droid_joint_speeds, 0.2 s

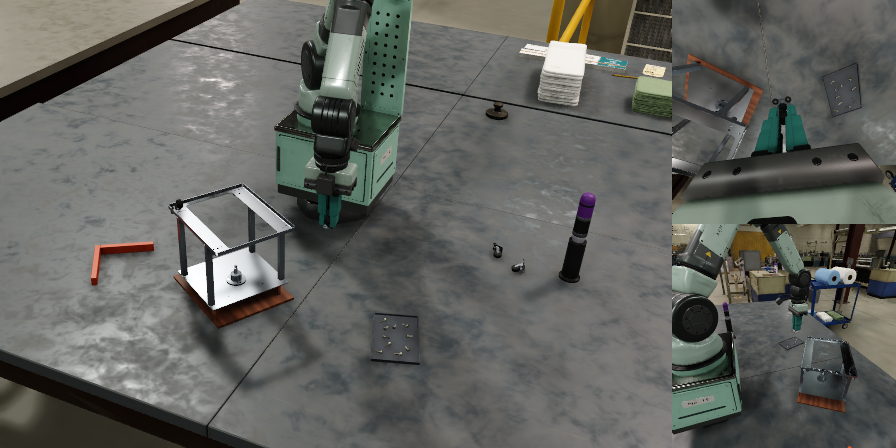R joints -40 31 -19 116 16 36 3, 391 145 212, 0 0 -100, -11 99 0, 11. Camera 1627 649 1026, -79 -31 -53, -39 92 4

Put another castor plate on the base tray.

[0.54, -0.05, 0.16, -0.33, -0.23, 0.32, -0.93, 1.00]
